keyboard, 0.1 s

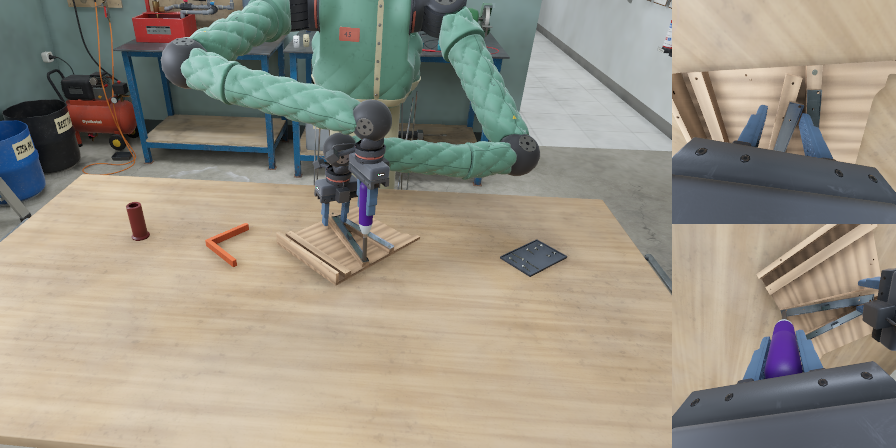R 73 581 1019, -2 100 -1, -41 0 91, 34. L -2 717 1182, -7 100 3, 90 5 43, 46. Base. Camera 760, 0 53 85, 100 0 0

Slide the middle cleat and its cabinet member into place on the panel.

R> x34 L> f1 x12
